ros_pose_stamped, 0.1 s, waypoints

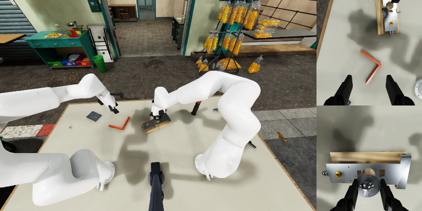R 411 -40 97, -2 7 -100, 34 -94 -7, 46. L 436 271 204, 0 -24 -97, -96 -28 7, 69. Camera -83 -6 805, 65 -5 -76, -8 -100 0
right_pose: {position: {x: 0.4106, y: -0.0405, z: 0.0966}, orientation: {x: -0.984, y: -0.174, z: 0.002, w: 0.035}}
right_gripper: {position: 0.0458}
left_pose: {position: {x: 0.4355, y: 0.2710, z: 0.2040}, orientation: {x: 0.795, y: -0.594, z: 0.075, w: 0.097}}
left_gripper: {position: 0.0691}

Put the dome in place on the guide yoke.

right_pose: {position: {x: 0.4102, y: -0.0412, z: 0.0670}, orientation: {x: -0.982, y: -0.187, z: 0.007, w: 0.001}}
right_gripper: {position: 0.0361}
left_pose: {position: {x: 0.4301, y: 0.3094, z: 0.1998}, orientation: {x: 0.801, y: -0.599, z: -0.001, w: 0.001}}
